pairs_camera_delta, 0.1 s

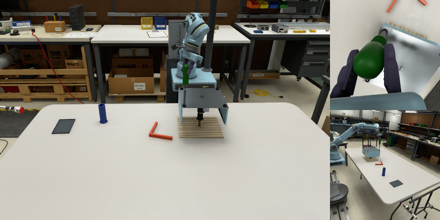R 92 -197 1217, -33 91 27, -53 -41 74, 34. Base. Camera 811, 1 -87 -49

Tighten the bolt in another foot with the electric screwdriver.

position x=+0 y=+4 z=+2 rotation rx=+0.6 ry=+0.0 rz=+0.1 grip=-34
